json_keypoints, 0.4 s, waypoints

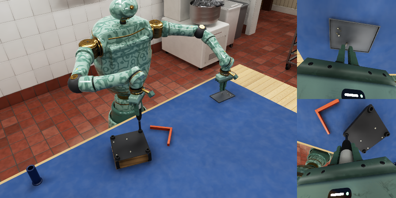R 511 -207 216, 0 0 -100, 58 -81 0, 30. L 492 493 42, 0 0 -100, -21 -98 0, 11. Base. Camera 1365 -722 1008, -67 46 -59, 59 81 -5
{"right": {"points": [510.3, -206.5, 336.3, 496.1, -186.3, 216.2, 525.0, -226.9, 216.3]}, "left": {"points": [491.9, 493.8, 162.1, 488.8, 478.3, 42.1, 495.3, 508.4, 42.0]}, "base": [0.0, 0.0, 0.000]}

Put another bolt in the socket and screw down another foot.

{"right": {"points": [510.6, -206.7, 330.8, 504.7, -198.9, 210.7, 516.4, -215.3, 210.8]}, "left": {"points": [487.9, 495.0, 166.9, 484.4, 479.4, 47.0, 490.9, 509.5, 46.9]}}
